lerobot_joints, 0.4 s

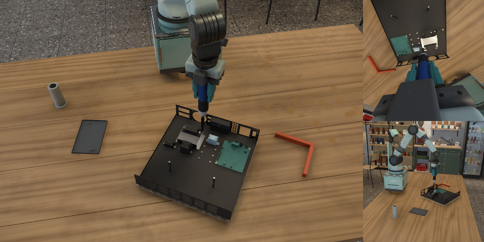R joints 12 26 17 116 -11 40 44, 419 -15 243, -1 0 -100, -53 -85 0, 32. Camera 1050 -164 892, -64 8 -76, 15 99 -2
{"j1.pos": 11.8, "j2.pos": 25.9, "j3.pos": 16.7, "j4.pos": 116.1, "j5.pos": -10.7, "j6.pos": 39.8, "j7.pos": 44.0, "grip.pos": 34}

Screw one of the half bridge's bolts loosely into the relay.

{"j1.pos": 12.1, "j2.pos": 26.0, "j3.pos": 16.5, "j4.pos": 117.2, "j5.pos": -10.9, "j6.pos": 38.6, "j7.pos": 43.8, "grip.pos": 1}
